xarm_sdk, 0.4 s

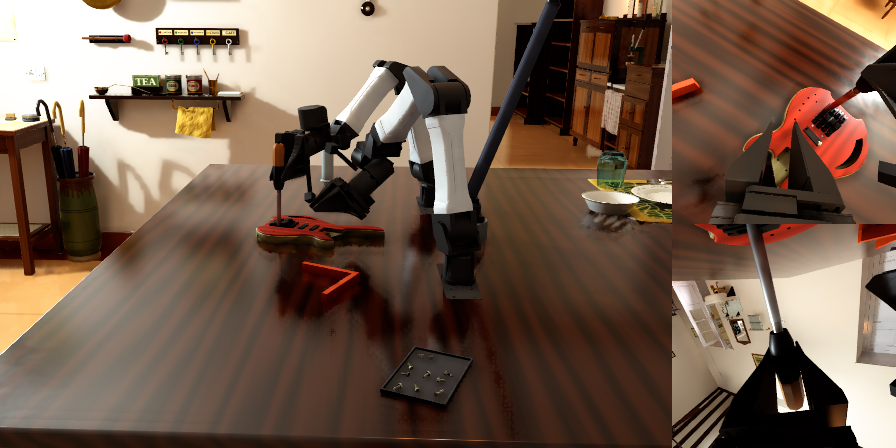R 462 18 906, 44 89 -10, -90 45 -1, 29. L 368 76 854, 72 25 -65, 35 -94 3, 24. Camera 263 1599 1262, 4 -96 -28, -100 -4 1
right.set_servo_cartesian([462.0, 18.1, 906.1, -172.8, 84.0, -109.3])
right.set_gripper_position(333)
left.set_servo_cartesian([367.5, 76.1, 854.4, 177.4, -49.7, 22.6])
left.set_gripper_position(277)

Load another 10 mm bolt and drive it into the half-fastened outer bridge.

right.set_servo_cartesian([461.8, 16.6, 905.0, -174.4, 84.7, -110.8])
right.set_gripper_position(219)
left.set_servo_cartesian([367.4, 76.0, 854.4, 177.5, -49.8, 22.5])
